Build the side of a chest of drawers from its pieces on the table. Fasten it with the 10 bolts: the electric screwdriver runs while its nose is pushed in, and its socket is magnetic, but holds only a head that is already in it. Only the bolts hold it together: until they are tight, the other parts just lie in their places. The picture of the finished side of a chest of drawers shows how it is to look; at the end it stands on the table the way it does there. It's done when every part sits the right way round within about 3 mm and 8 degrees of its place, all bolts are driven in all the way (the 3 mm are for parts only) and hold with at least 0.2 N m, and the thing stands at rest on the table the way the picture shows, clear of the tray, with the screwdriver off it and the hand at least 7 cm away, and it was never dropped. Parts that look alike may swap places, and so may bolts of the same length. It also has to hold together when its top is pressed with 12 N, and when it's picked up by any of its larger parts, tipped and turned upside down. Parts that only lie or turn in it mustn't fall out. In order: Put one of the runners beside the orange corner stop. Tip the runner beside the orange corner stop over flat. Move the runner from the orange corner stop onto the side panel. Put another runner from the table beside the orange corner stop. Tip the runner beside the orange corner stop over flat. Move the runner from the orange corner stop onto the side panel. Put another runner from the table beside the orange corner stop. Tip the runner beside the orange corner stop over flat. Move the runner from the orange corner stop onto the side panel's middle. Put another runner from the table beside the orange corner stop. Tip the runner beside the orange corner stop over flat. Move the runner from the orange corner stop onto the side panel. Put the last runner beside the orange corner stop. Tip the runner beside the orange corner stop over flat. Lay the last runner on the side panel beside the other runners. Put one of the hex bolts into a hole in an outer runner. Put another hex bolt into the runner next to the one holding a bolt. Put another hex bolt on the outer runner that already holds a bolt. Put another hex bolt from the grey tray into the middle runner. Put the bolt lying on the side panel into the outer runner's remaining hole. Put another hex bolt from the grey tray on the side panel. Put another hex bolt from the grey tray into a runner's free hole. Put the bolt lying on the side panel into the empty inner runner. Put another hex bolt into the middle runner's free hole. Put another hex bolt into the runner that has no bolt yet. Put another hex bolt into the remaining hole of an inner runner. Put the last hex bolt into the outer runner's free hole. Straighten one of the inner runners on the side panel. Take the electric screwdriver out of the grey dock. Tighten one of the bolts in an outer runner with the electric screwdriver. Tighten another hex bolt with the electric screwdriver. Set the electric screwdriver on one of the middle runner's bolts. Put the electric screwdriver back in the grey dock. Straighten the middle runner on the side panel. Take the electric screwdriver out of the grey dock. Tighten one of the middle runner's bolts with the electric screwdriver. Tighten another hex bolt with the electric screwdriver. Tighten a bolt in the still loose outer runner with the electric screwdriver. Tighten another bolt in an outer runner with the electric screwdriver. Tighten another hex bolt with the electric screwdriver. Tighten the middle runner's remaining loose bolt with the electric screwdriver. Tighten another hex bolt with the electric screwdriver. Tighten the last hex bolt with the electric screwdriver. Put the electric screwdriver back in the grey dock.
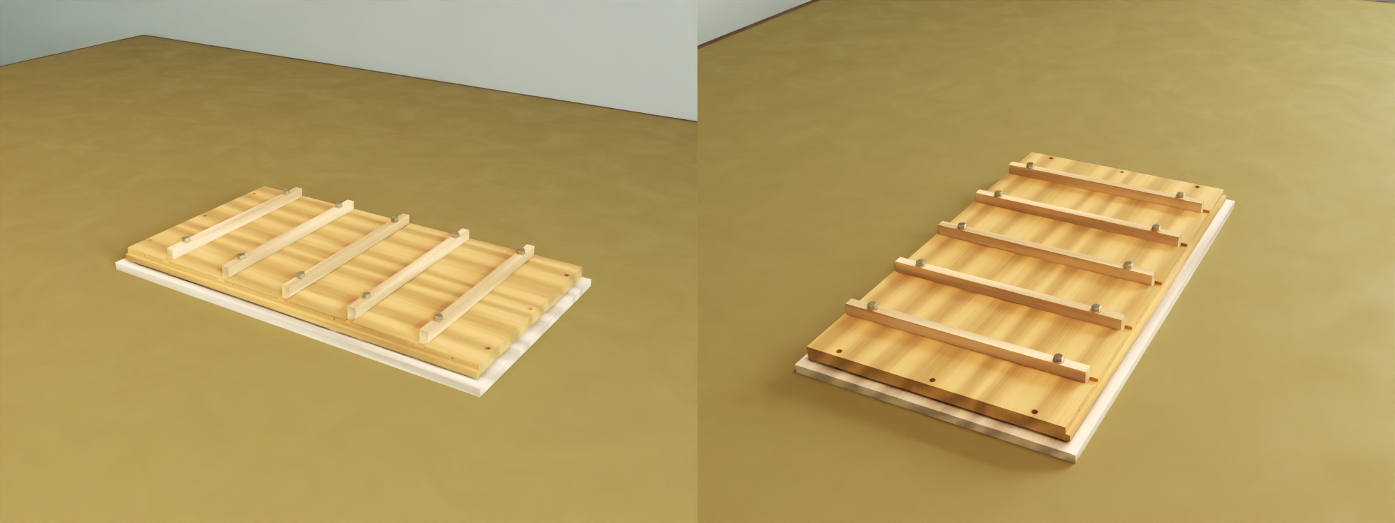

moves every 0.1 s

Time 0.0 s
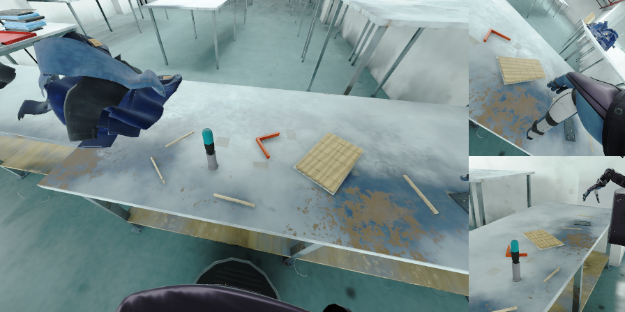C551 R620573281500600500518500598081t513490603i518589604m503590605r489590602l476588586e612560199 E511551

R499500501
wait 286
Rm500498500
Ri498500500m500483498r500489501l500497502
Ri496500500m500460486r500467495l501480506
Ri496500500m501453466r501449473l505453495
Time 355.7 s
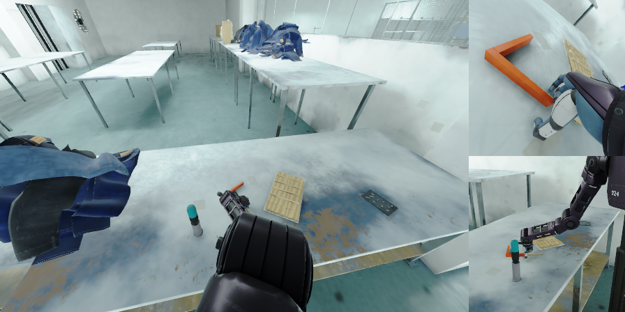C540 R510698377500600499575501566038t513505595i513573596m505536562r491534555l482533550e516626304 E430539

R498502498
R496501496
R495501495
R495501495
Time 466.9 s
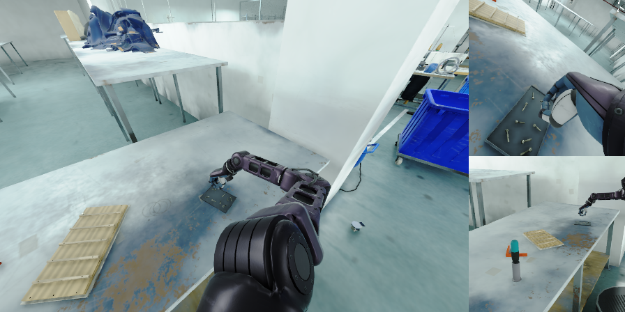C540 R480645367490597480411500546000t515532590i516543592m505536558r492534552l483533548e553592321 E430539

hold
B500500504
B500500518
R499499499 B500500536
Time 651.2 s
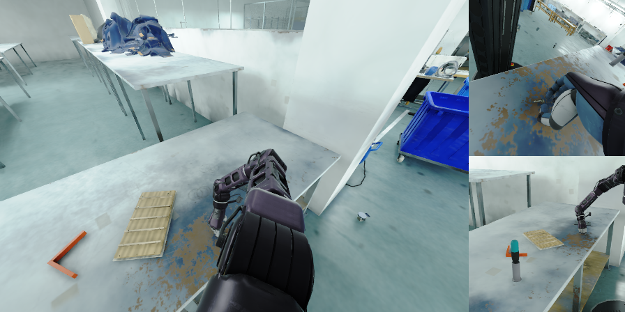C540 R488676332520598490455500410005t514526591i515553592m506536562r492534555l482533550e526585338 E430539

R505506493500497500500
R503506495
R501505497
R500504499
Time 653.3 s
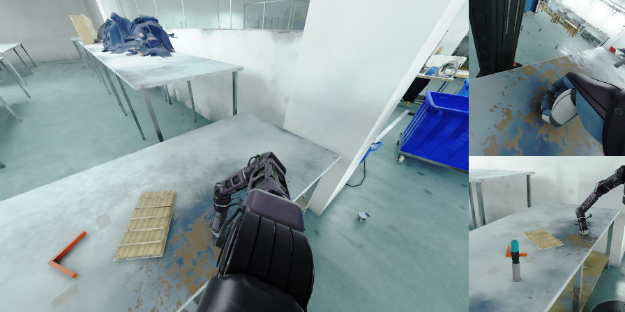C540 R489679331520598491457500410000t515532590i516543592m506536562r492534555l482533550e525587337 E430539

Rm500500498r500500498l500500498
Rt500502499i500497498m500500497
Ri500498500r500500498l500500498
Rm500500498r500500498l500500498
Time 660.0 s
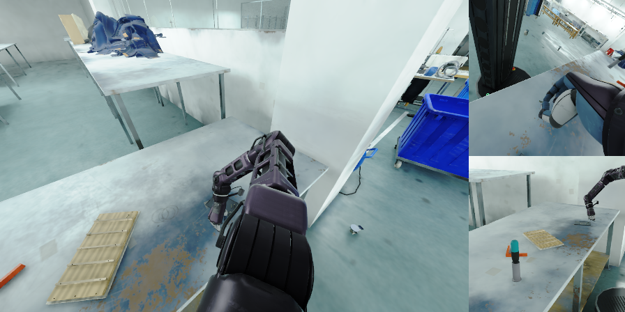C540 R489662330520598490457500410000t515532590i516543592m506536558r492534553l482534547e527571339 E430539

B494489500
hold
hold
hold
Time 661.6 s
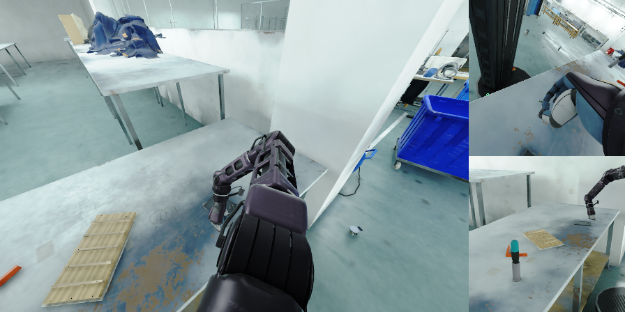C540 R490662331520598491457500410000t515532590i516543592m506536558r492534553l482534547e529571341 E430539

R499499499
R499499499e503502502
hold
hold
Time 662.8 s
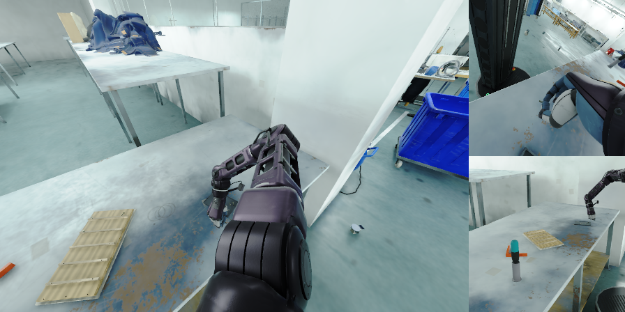C540 R489655331520598491457500410000t515532590i516543592m506536558r492534553l482534547e532566341 E430539

Re504507496
R500501499
hold
Re502505496
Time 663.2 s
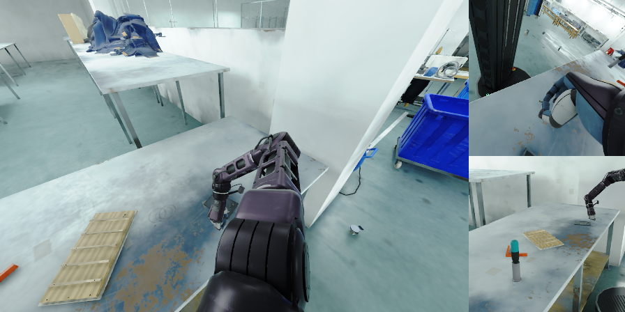C540 R490659331520597490457500410000t515532590i516543592m506536558r492534553l482534547e533571340 E430539

hold
hold
hold
hold
hold
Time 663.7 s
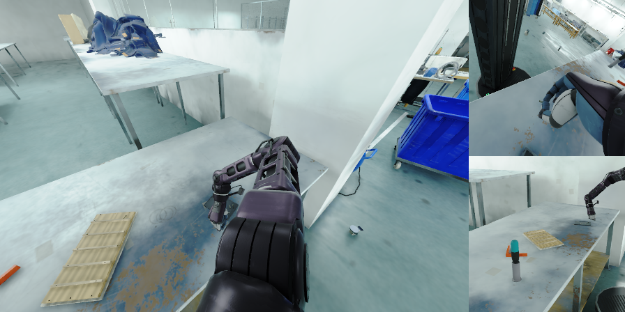C540 R490661331520598490457500410000t515532590i516543592m506536558r492534553l482534547e533574339 E430539

hold
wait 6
Re498497503
hold
Re494492506
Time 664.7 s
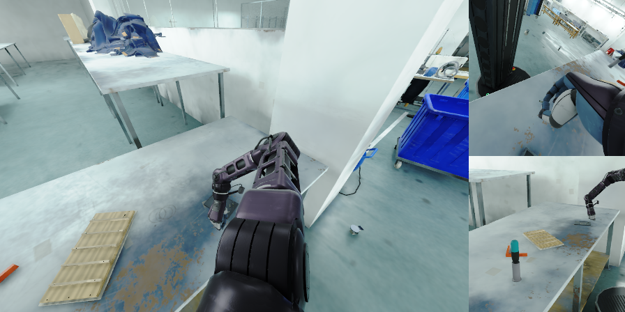C540 R490658331520598491457500410000t515532590i516543592m506536558r492534553l482534547e532571340 E430539

R500498500e491489506
Re489488506
Re487488505
Re487490503
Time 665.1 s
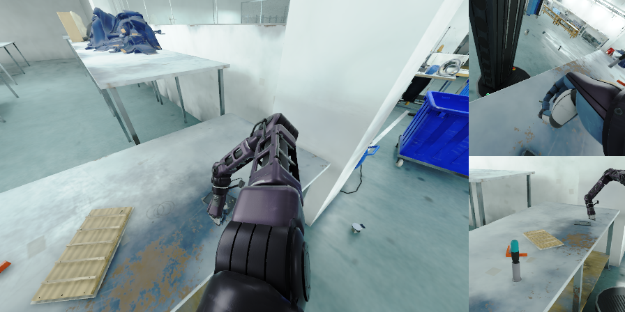C540 R490650331520598491457500410000t515532590i516543591m506536558r492534553l482534547e528557342 E430539

R499499499e489492501
hold
Re494498497
Re494499496
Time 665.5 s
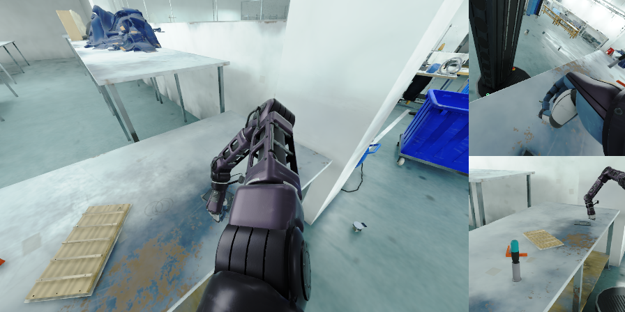C540 R490644331520598491457500410000t515532590i516543591m506536558r492534553l482534547e524548342 E430539

Ri500499499e495500495
Re498501494
Re499503494
R500500499
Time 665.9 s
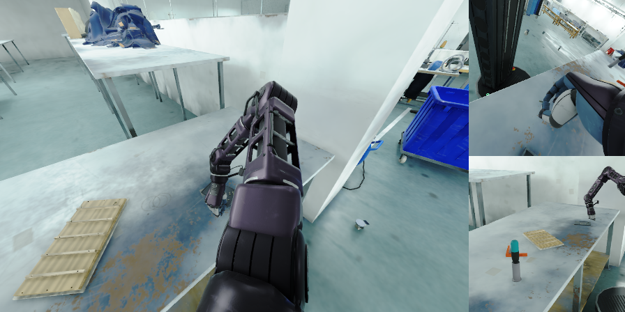C540 R490635331520598491457500410000t515532590i516543591m506536558r492534553l482534547e523539341 E430539

Re500504495
hold
Re500504495
R500500499
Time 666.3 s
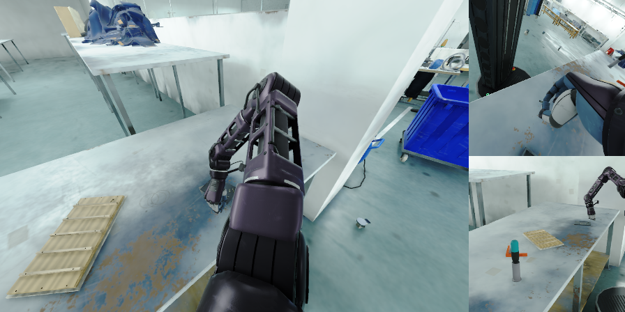C540 R490629331520598491457500410000t515532590i516543591m506536558r492534553l482534547e523535339 E430539

hold
hold
hold
hold
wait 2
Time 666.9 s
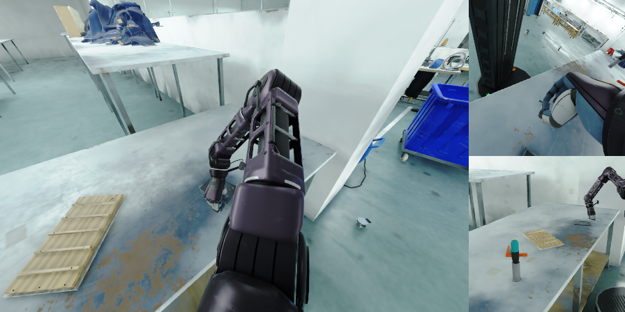C540 R490628331520597491457500410000t515532590i516543591m506536558r492534553l482534547e523533339 E430539

E502500
E517503
E545507
E578512
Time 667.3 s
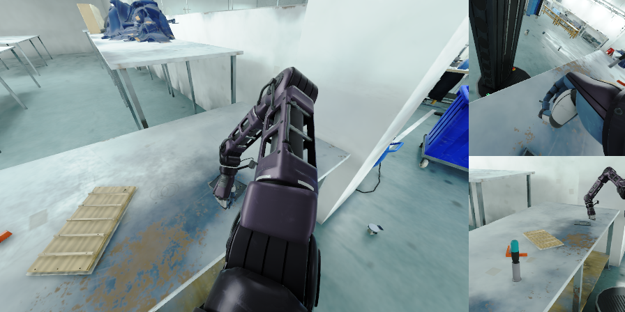C541 R501627331519597488448500415000t515532590i516543591m506536558r492534553l482534547e535532336 E436540

E602515
E610516
E598514
E568510
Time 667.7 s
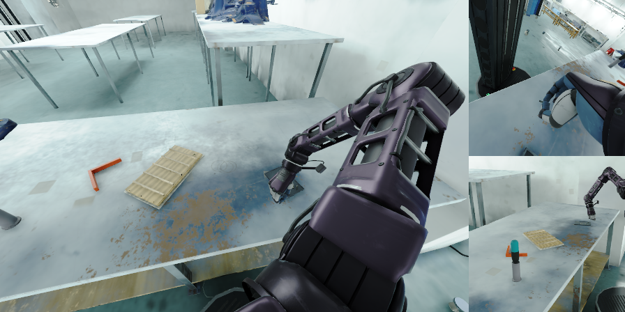C545 R545626322512597481416500446000t515532590i516543591m506536558r492534553l482534547e578531312 E461544

hold
hold
R499500500
hold
hold
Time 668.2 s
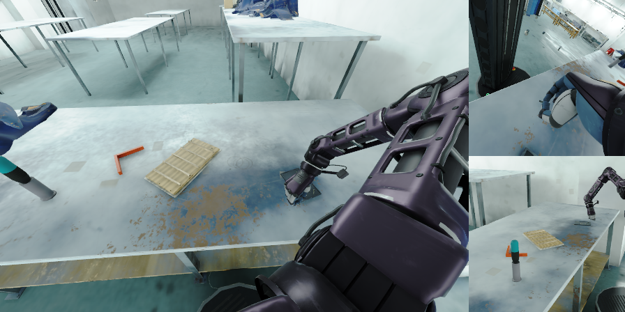C545 R553626318511597480412500453000t515532590i516543591m506536558r492534553l482534547e585531305 E466544

hold
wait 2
Rl500499500e506505496
Rm499500501e510509493
Rl500500501e512511491
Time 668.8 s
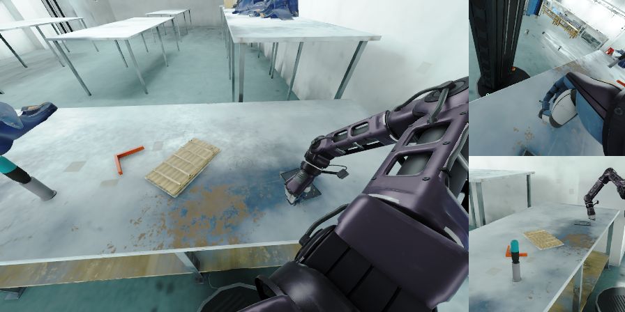C545 R553626318510598480412500453000t515532590i516543591m506536559r492534553l482533547e587533304 E466544

Rt499500500e511512491
R496499502501500501500m500500501r500500501
R489499508504499502500t500499500i500499500e505509498
R482499515507499504500
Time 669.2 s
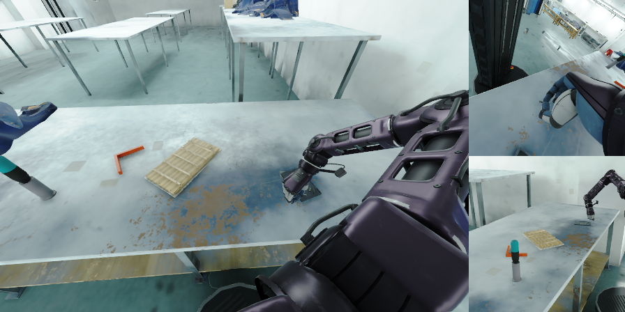C545 R550625321508598484412500452000t514531590i516543592m505536560r492534553l482534548e590536301 E466544

R476499521509499505500t500501500
R472498526511498506500t500501500
R469498529514498508500
R467499531515498509500i500499499
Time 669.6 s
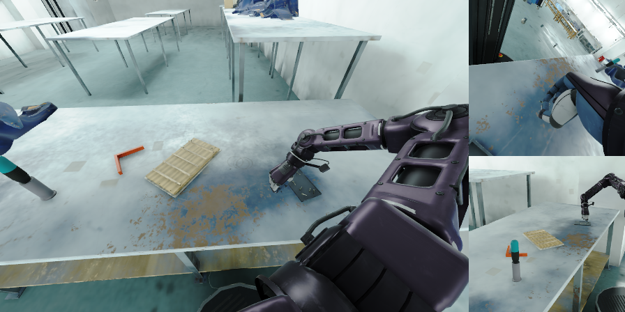C545 R540625330500600498413499450000t514531590i516543592m505536560r492534554l482534548e591543303 E466544

R465500532515498509500
R464500531514498509500
R464500530515498509500
R463500531515498509500m500500501e490551505
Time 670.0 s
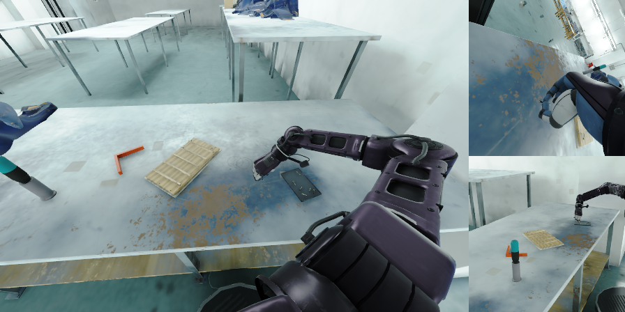C545 R523625346486597521415499447000t514532590i516543592m505536560r492534554l482534548e591562304 E466544

R464500534515498508500
R463499535515498508500
R463497533515498509500
R464496531515498509500
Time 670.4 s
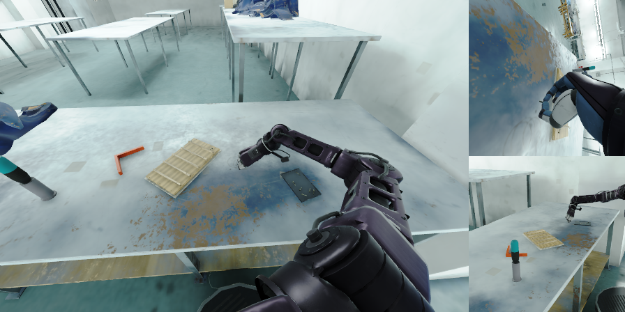C545 R508624361473588539417500444000t514532590i516543592m505536560r492534554l482534548e582580308 E466544

R465498530516498509500
R465500530516498508500
R465499531515498508500
R463499532515498508500
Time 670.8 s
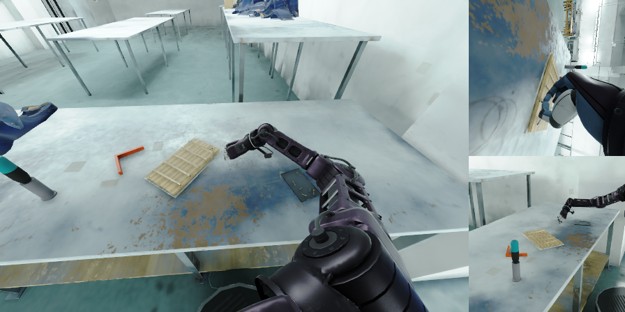C545 R493623374462574555419501442000t514532590i516543592m505536560r492534554l482534548e570590313 E466544

R463500531515498508500
R463501531515498509500
R463500532515498509500
R465500530514498508500
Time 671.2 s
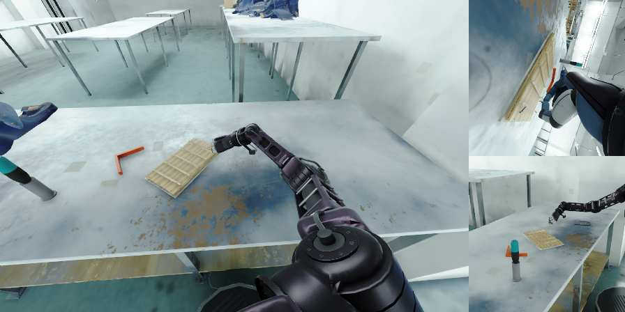C545 R478623388451556567420503440000t514532590i516543592m505536560r492534554l482534548e553596318 E466544

R471502524513499506500
R479504517510499505500
R486505512507499503500
R491504507505500502500
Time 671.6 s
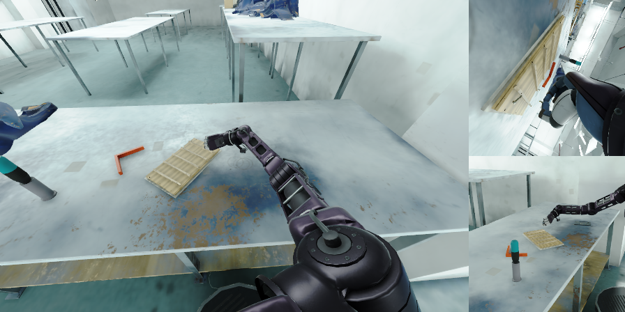C545 R470625396447544572421505439000t514532590i516543592m505536560r492534554l482534548e540597320 E466544

hold
hold
hold
hold
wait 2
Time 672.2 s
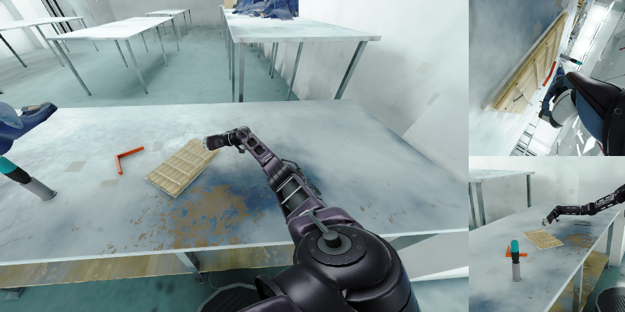C545 R469625396447543573421506439000t514532590i516543592m505536560r492534554l482534548e538598320 E466544

hold
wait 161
Re505495504
Re510489506
Re511486508
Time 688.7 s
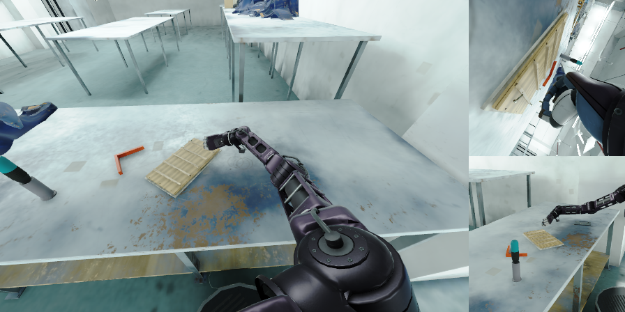C545 R469625396447543573421506439000t514532590i516543592m505536560r492534554l482534548e540595321 E466544

Re509485507
Re507485507
Re506485507
Re504485507
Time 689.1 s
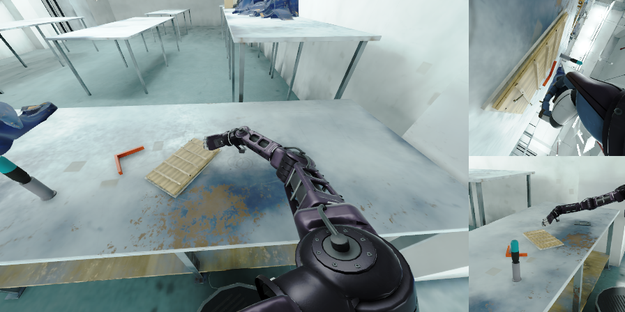C545 R469625396447543573421506440000t514532590i516543592m505536560r492534554l482534548e544589324 E466544

Re503485506
Re502486506
Re501487506
Re500487505
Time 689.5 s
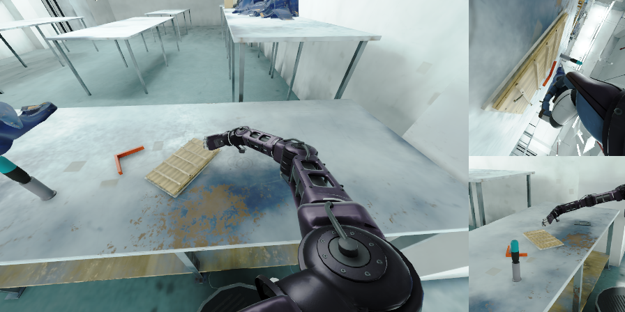C545 R469625396447543573421506440000t514532590i516543592m505536560r492534554l482534548e545583327 E466544

hold
hold
hold
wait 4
R494499497500501500500
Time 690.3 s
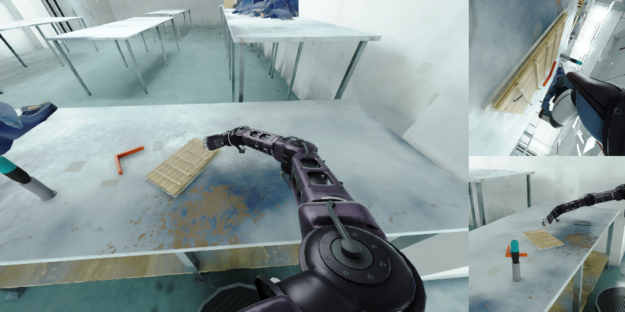C545 R469625396447543573421506439000t514532590i516543592m505536560r492534554l482534548e544581327 E466544

R485498495500503500500
R475498493500506500500
R467499492500508499500
R461499491500509499500
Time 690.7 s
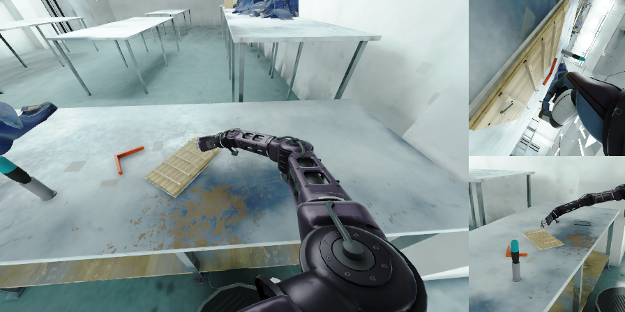C545 R460625394453544577416506446000t514532590i516543592m505536560r492534554l482534548e541580328 E466544

R456497490500510499500
R453496489499511499500
R452497488499511499500
R457498490500510499500
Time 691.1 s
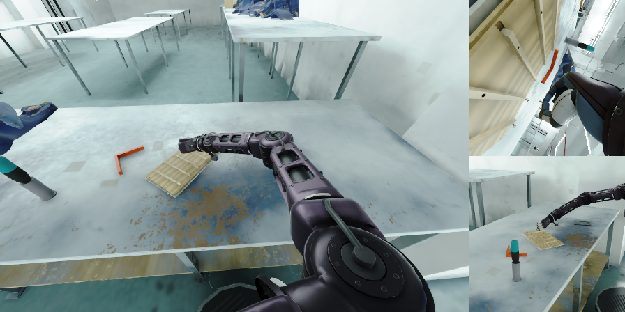C545 R442624390466545582409506459000t514532590i516543591m505536560r492534554l482534548e527575330 E466544

R464499492500509499500
R472501494500507500500
R480503495500505500500
R488504496
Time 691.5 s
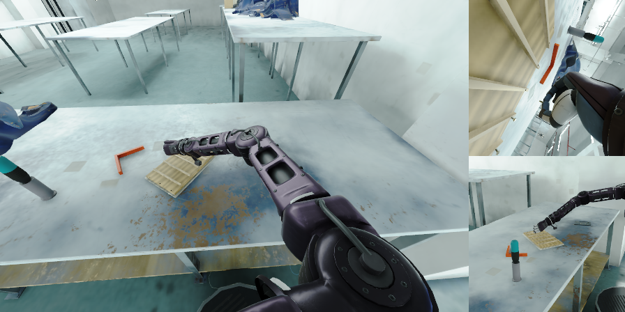C545 R430625388475545585405507468000t514532590i516543591m505536560r492534554l482534548e514572329 E466544

hold
R499500499
hold
hold
hold
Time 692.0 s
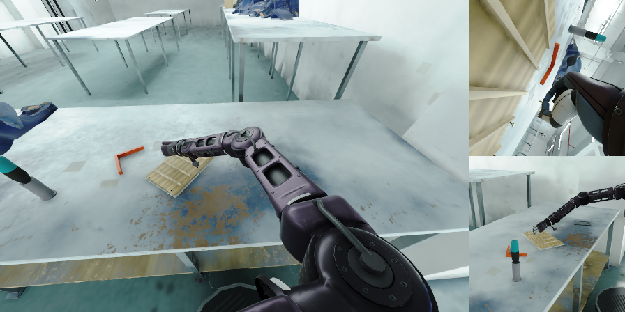C545 R428626388475545586405507469000t514532590i516543591m505536560r492534554l482534548e512572328 E466544

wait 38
R500500499500501500500
R500503499
R499507499499500501500
R498510499
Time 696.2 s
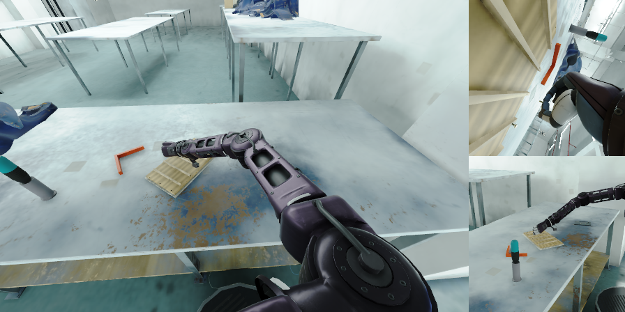C545 R428627388476546585405506469000t514532590i516543591m505536560r492534554l482534548e511574328 E466544

R499512500499500501500
R499511500499500502500
R499510500499500502500
R499507499
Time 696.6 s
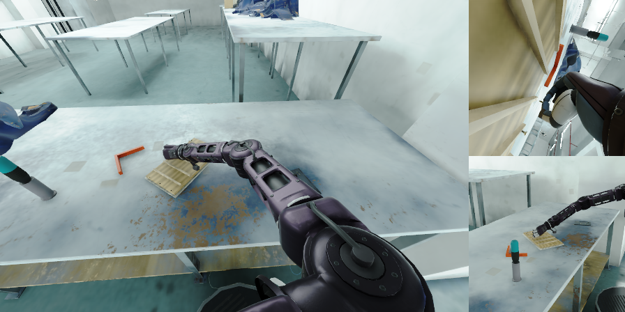C545 R428632389474547585405504469000t514532590i516543591m505536560r492534554l482534548e510581325 E466544

R500505499500500500500
R500502499
hold
hold
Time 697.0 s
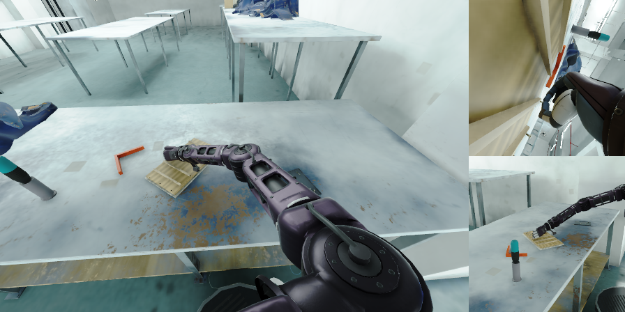C545 R427634389474547584405503469000t514532590i516542591m505536561r492534554l482534548e509583324 E466544

hold
hold
hold
hold
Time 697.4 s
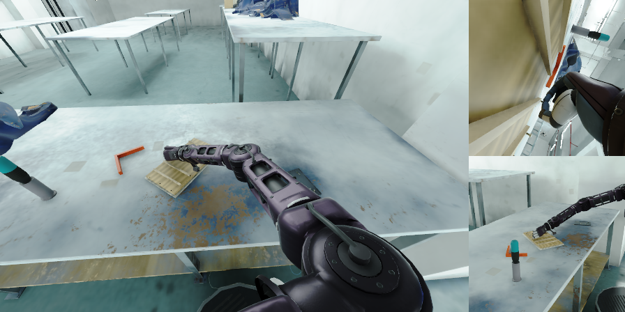C545 R427634389474547584405503469000t514531590i516542591m505536561r492534554l482534548e509583324 E466544

hold
hold
hold
hold
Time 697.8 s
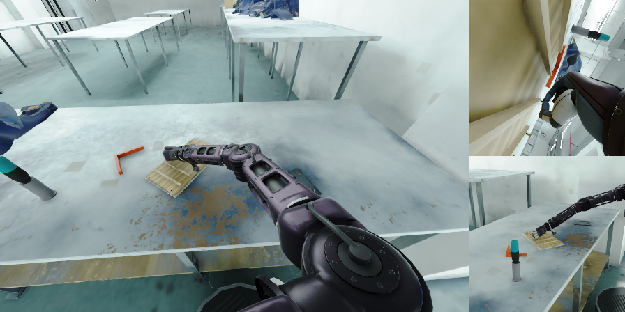C545 R427634389474547584405503469000t514532590i516542591m505536561r492534554l482534548e510583324 E466544

hold
hold
R500500499500500499500
R500500498503500497500
